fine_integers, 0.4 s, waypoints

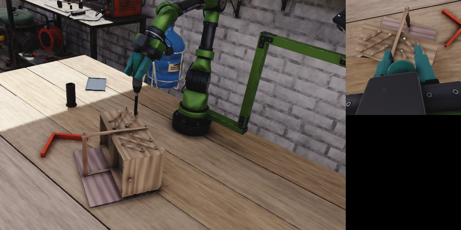R 354 -20 325, 62 1 -79, 1 -100 0, 37. Camera 1016 626 708, -71 -51 -49, -63 77 12
35389,-2021,32504,-29635,-173,-10210,3714

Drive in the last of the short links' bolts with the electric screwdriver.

35355,-1930,32128,-29634,-164,-10188,2716
